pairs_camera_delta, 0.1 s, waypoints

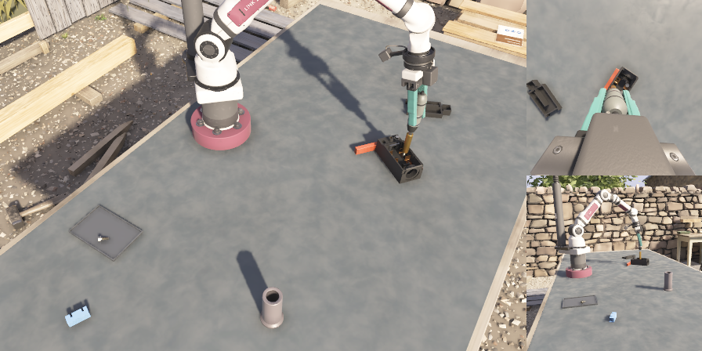R 378 -145 1123, 18 78 60, -69 53 -49, 30. Camera 880, 0 -68 -73

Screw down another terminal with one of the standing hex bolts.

position x=+0 y=+2 z=+2 rotation rx=-0.6 ry=+0.2 rz=+0.3 grip=-30
